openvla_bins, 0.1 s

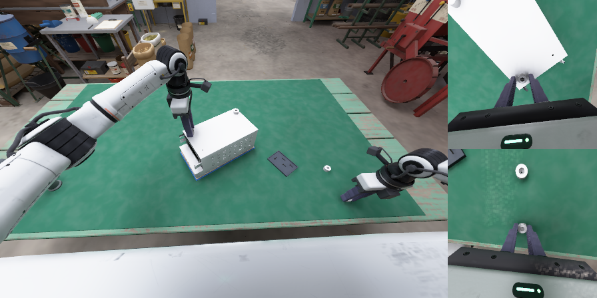R 480 186 572, 0 59 81, 100 -3 2, 24. L -135 -76 598, 0 59 81, 4 81 -59, 36. Base. Camera 591, 0 -58 -81

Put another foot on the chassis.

127 123 123 128 128 128 0 128 124 123 128 128 128 72 128 128 128
